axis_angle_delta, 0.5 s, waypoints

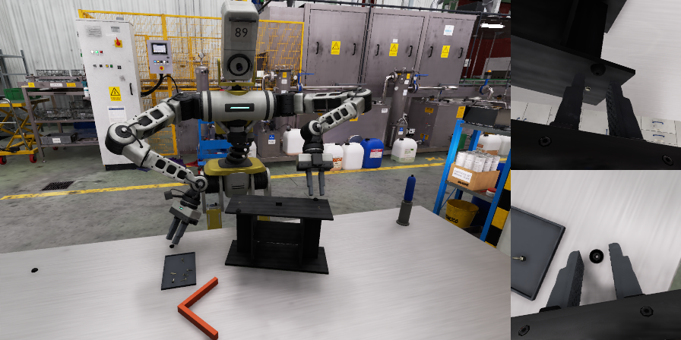R 361 -280 32, 32 -48 -82, -83 -56 0, 28. L 478 181 218, 56 -10 -82, 18 98 0, 24. Base. Camera 1197 -186 570, -92 21 -34, 22 97 1

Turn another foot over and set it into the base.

right position: 0.5 -0.6 -1.6; rotation: 0.55 0.28 0.79 0.1
left position: -0.3 0.0 1.5
base: 0.0 0.0 0.0
